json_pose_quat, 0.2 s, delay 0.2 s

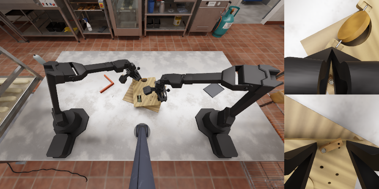R 231 -120 807, 0 -1 -100, -98 -18 0, 44. L 405 38 809, 21 -27 -94, -78 -62 0, 0. Head 0 60. Camera -93 0 1412, 50 0 -87, 0 -100 0
{"right": {"position": [0.231, -0.120, 0.807], "rotation": [0.004, 0.767, -0.641, 0.003], "gripper": 0.044}, "left": {"position": [0.405, 0.038, 0.809], "rotation": [0.077, 0.887, -0.429, 0.156], "gripper": 0.000}, "head": [0.001, 1.046]}

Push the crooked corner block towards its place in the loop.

{"right": {"position": [0.231, -0.121, 0.813], "rotation": [0.006, 0.768, -0.641, 0.004]}, "left": {"rotation": [0.076, 0.887, -0.428, 0.156]}}
